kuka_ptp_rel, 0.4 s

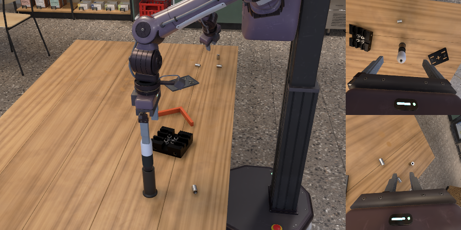R joints 101 46 -148 125 -80 -29 24, 281 -389 125, -1 -57 -82, -52 -70 49, 34. L joints -10 118 -17 95 -59 25 100, 378 560 260, 0 0 -100, 0 100 0, 110. Torso joints 794. Base. Camera 145 1476 896, 15 -83 -53, -99 -16 -3

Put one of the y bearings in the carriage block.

R: PTP_REL {A1 -11.48, A2 0.91, A3 0.08, A4 -8.15, A5 0.70, A6 -9.11, A7 29.52}
L: PTP_REL {A1 -0.19, A2 -0.09, A3 0.10, A4 -0.06, A5 0.07, A6 -0.08, A7 0.01}
SET_torso({t1 0.9})
